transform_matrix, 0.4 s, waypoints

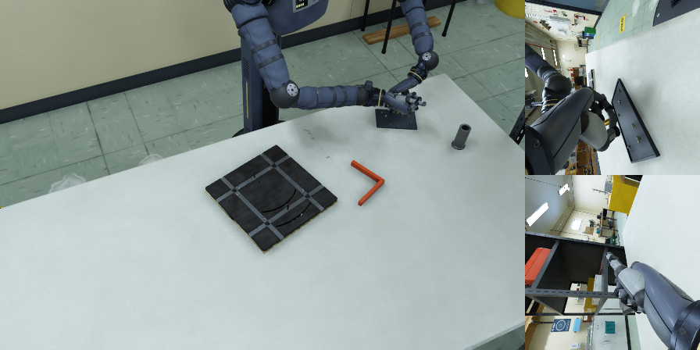R 561 161 200, 33 87 36, 92 -21 -35, 0, tips 65 95 80, 22 34 64, 5 30 59, -11 26 53, -28 40 71. L 473 167 30, 54 -46 -71, 65 76 0, 0, tips 19 -40 106, 20 -52 108, 7 -44 65, -10 -42 58, -21 -41 53. Base. Camera 1246 -1119 1369, -49 41 -77, 64 77 0
right matrix: 0.230 0.915 0.331 0.561 -0.441 -0.205 0.874 0.161 0.868 -0.347 0.356 0.200; gripper: 0.000; thumb: 0.065 0.095 0.080; index: 0.022 0.034 0.064; middle: 0.005 0.030 0.059; ring: -0.011 0.026 0.053; little: -0.028 0.040 0.071
left matrix: -0.542 0.646 0.538 0.473 0.456 0.764 -0.457 0.167 -0.706 -0.002 -0.708 0.030; gripper: 0.000; thumb: 0.019 -0.040 0.106; index: 0.020 -0.052 0.108; middle: 0.007 -0.044 0.065; ring: -0.010 -0.042 0.058; little: -0.021 -0.041 0.053
base: 0.000 0.000 0.000

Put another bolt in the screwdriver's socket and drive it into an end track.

right matrix: 0.231 0.914 0.333 0.560 -0.441 -0.207 0.873 0.161 0.867 -0.348 0.356 0.199; thumb: 0.064 0.096 0.080; index: 0.021 0.034 0.062; middle: 0.005 0.032 0.059; ring: -0.011 0.028 0.051; little: -0.028 0.040 0.069
left matrix: -0.472 0.646 0.600 0.478 0.398 0.763 -0.509 0.163 -0.787 -0.001 -0.617 0.038; thumb: 0.019 -0.046 0.103; index: 0.020 -0.046 0.104; middle: 0.007 -0.045 0.064; ring: -0.010 -0.043 0.057; little: -0.021 -0.042 0.052
